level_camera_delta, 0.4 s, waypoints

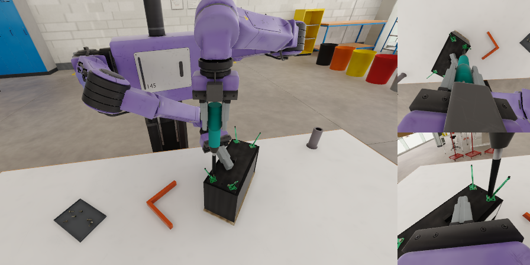R 79 408 415, 38 37 -85, -91 0 -41, 0. L 30 232 379, 0 100 -1, -99 0 10, 36. Base. Camera 1334, -2 56 83, 100 4 0

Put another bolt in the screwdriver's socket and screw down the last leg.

R500503500501500501500 L501505500500500500464 B500500500
